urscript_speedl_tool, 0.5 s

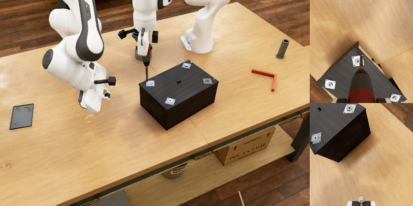R -191 786 818, 60 78 17, -6 25 -97, 2. L -38 680 992, -1 100 0, 9 0 100, 36. Camera 998, 0 71 70, 100 0 0

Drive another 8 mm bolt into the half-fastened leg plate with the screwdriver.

speedl(in_tool([0.090, -0.026, 0.029, 0.06, 0.15, -0.16]), a=5) # right
rq_move(245) # right
speedl(in_tool([-0.001, -0.001, 0.001, 0.00, 0.00, 0.00]), a=5) # left
rq_move(254) # left
